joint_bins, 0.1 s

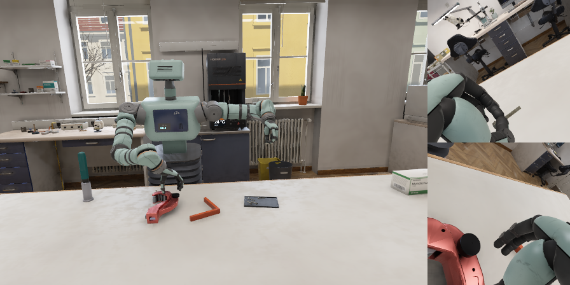R joints 62 10 -30 65 112 -116 -34, 495 30 83, 1 0 -100, -50 87 0, 56, tips 13 5 104, 18 73 105, 3 74 105. L joints -4 86 22 114 82 -61 64, 492 458 264, 29 -16 -94, -93 -29 -24, 0, tips 16 -34 90, 16 -46 91, 6 -37 57. Torso joints 220. Base. Camera 1519 168 515, -97 5 -22, 6 100 -3

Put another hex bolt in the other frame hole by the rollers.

128 128 128 128 128 128 128 176 128 128 128 128 128 128 128 128 128 121 118 133 134 118 134 113 0 128 128 128 128 128 128 128 128 128 128 128 128 128
